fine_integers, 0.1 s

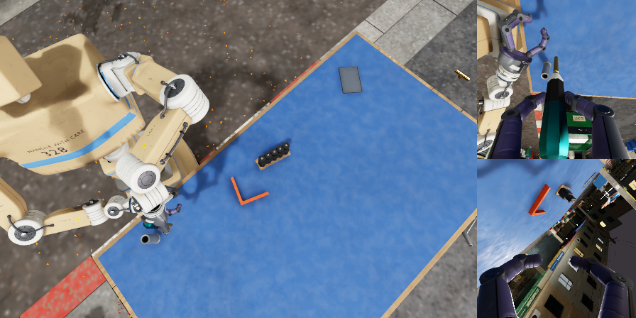R 386 195 180, 35 92 -18, -56 36 74, 40, tips 0 -29 130, 0 28 131. L 455 126 336, 12 -34 -93, 93 37 -2, 23, tips 0 18 145, 0 -21 146. Base. Camera 613 379 1136, -27 9 -96, 47 88 -5
38560,19499,17986,-3526,19774,14438,3973,0,-2857,13009,0,2777,13052,45494,12551,33597,15830,23406,-3203,2272,0,1817,14475,0,-2115,14602,0,0,0

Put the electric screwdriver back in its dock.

38561,19495,18022,-3532,19769,14432,3951,0,-2853,13010,0,2786,13043,45162,7834,33441,15818,23363,-3247,755,0,-603,13352,0,1684,12654,-2,4,-1
